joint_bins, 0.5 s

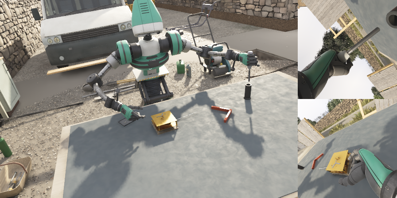R joints 31 60 -29 93 118 -40 16, 554 -211 863, -5 91 -41, 99 0 -13, 48, tips 15 2 124, 15 85 119, 6 43 75, -10 40 66, -21 39 60. L joints 1 61 18 103 3 -25 -33, 589 589 1029, 57 82 0, -82 57 0, 0, tips 35 -65 102, 20 -37 68, 5 -37 68, -9 -32 65, -21 -31 62. Torso joints 203. Base. Camera 1678 -369 1563, -87 16 -47, 26 96 -14

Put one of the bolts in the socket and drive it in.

130 117 140 109 140 88 69 48 129 143 115 130 112 123 128 128 128 128 128 128 128 128 128 128 128 128 128 128 128 128 0 128 128 128 128 128 128 128 128 128 128 128 128 128 128 128 128 128 128 128
